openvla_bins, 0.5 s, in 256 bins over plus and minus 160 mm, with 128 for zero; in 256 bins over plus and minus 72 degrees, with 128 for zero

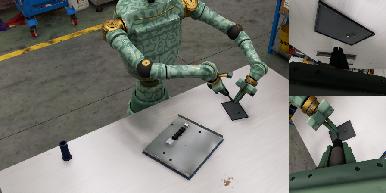R 409 -34 1859, 54 42 73, 9 83 -55, 29. L 499 26 1974, -54 80 24, 50 54 -68, 2. Base. Camera 1380, -5 -77 -64

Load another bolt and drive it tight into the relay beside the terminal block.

128 128 128 128 128 128 1 128 129 128 128 128 128 33 128 128 128
